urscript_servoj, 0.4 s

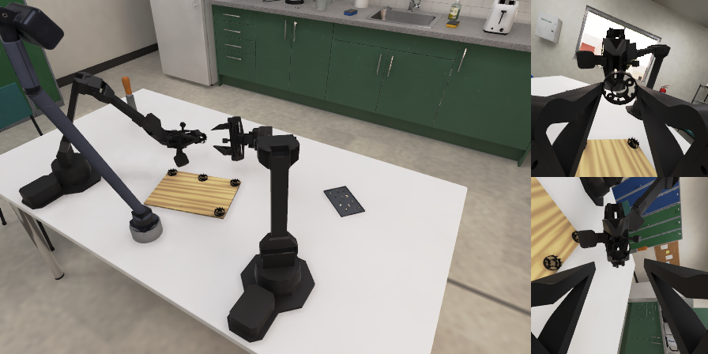R joints 38 6 114 96 50 -11, 334 -55 975, 0 97 -26, 28 25 93, 56. L joints 45 26 115 136 77 43, 323 9 956, 0 -96 27, -96 7 27, 37. Camera -491 -757 1633, 68 40 -62, 52 -86 0
servoj([0.6708, 0.1080, 1.9902, 1.6671, 0.8679, -0.1864]) # right
rq_move(38) # right
servoj([0.7910, 0.4459, 2.0105, 2.3772, 1.3437, 0.7544]) # left
rq_move(111) # left

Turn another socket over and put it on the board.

servoj([0.7035, 0.1352, 1.9645, 1.6905, 0.8410, -0.1920]) # right
servoj([0.7920, 0.4476, 2.0103, 2.3836, 1.3442, 0.7539]) # left
rq_move(128) # left
